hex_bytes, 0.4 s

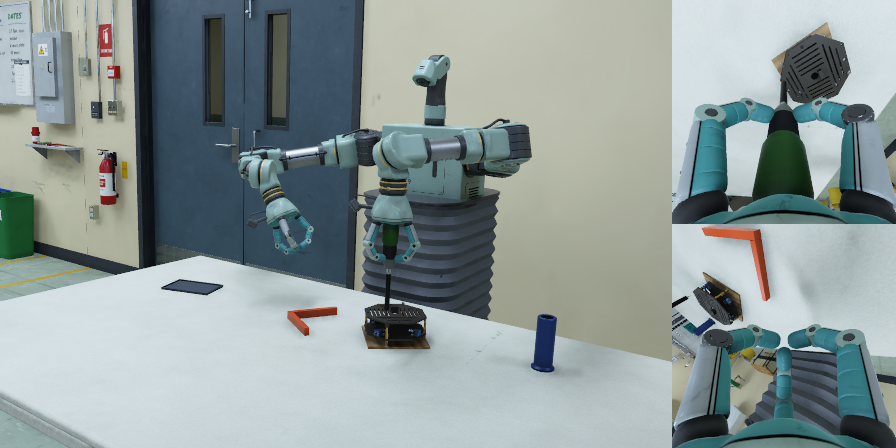R -89 394 1709, 45 83 -33, 17 28 94, 11, tips 0 -13 133, 12 7 132, -12 7 133. L 127 338 1390, -1 100 1, -4 -1 100, 23, tips 0 19 132, 17 -10 132, -17 -10 132. Base. Camera 538, 1 18 98, 100 -3 0

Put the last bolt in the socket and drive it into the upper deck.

ABEA5D6105CDBDD7E3EC28008008008008008008008008007FF7F6828800800800F0F800800800800800800800800800800800800
